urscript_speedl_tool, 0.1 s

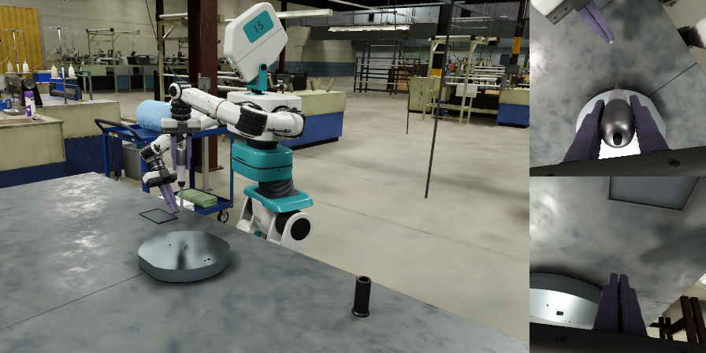R -330 573 1552, 46 77 -44, 70 -1 72, 2. L -281 372 1449, -1 100 -1, 95 2 32, 36. Base. Camera 1409, 1 27 96, 100 -3 0

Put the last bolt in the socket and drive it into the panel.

speedl(in_tool([-0.107, -0.001, 0.108, -0.03, -0.78, -0.03]), a=5) # right
rq_move(248) # right
speedl(in_tool([0.124, 0.056, -0.009, 0.00, 0.00, 0.00]), a=5) # left
rq_move(254) # left
set_base([0.000, 0.000, 0.00])
